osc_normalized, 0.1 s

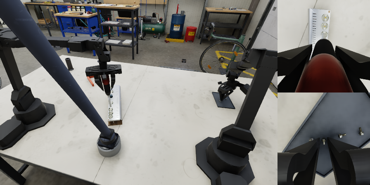R 471 -545 20, -2 -3 -100, 75 -66 1, 11. L 174 68 189, 0 -2 -100, -40 92 -2, 35. Camera -310 -211 571, 77 20 -60, 26 -97 1

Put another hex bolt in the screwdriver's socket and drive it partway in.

[0.001, 0.000, -0.004, 0.000, 0.000, 0.000, 0.66, 0.000, 0.000, 0.000, 0.000, 0.000, 0.000, 0.29]
